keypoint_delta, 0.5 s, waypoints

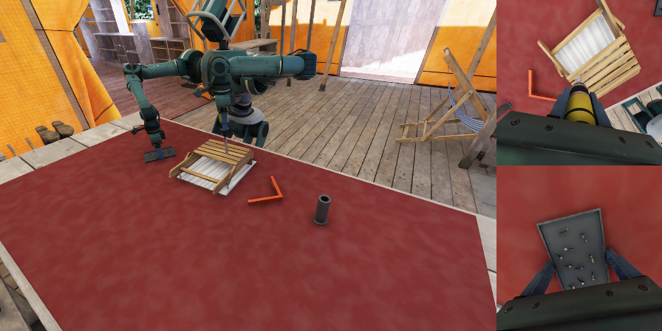R -465 586 966, 0 100 0, -43 0 90, 96. L -99 355 784, 0 100 1, -18 -1 98, 34. Base. Camera 598, -1 57 82, 100 2 0

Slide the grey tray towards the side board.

R501500500507500487495500512 L496498502506500466493500533 B500500500
